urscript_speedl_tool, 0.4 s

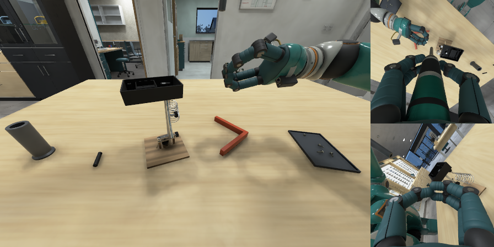R 80 56 264, -99 6 -10, -2 76 64, 0, tips 0 -5 129, 12 4 130, -12 4 130. L 56 -151 266, 0 100 0, -86 -1 -51, 23, tips 0 20 144, 12 -21 146, -12 -20 146. Base. Head 0 35. Camera 274, 0 58 82, 100 0 0

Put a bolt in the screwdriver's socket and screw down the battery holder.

speedl(in_tool([0.013, -0.012, 0.047, 0.03, 0.02, 0.01]), a=5) # right
rq_move(255) # right
set_thumb([0.000, 0.000, 0.000]) # right
set_index([0.000, 0.000, 0.000]) # right
set_middle([0.000, 0.000, 0.000]) # right
speedl(in_tool([0.000, 0.000, 0.000, 0.00, 0.00, 0.00]), a=5) # left
rq_move(238) # left
set_thumb([0.000, 0.000, 0.000]) # left
set_index([0.000, 0.000, 0.000]) # left
set_middle([0.000, 0.000, 0.000]) # left
set_base([0.000, 0.000, 0.000])
set_head([0.00, 0.00])
